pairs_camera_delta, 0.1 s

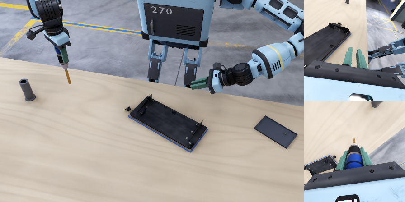R -356 -175 1147, 1 68 73, -68 -53 51, 35. L 183 -69 1247, -86 18 48, 23 -70 67, 14. Base. Camera 959, 1 -69 -72

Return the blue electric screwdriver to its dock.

R: position x=-49 y=-8 z=-2 rotation rx=-0.1 ry=-0.1 rz=+0.2 grip=-10 | L: position x=+0 y=+0 z=+0 rotation rx=+0.0 ry=-0.1 rz=+0.1
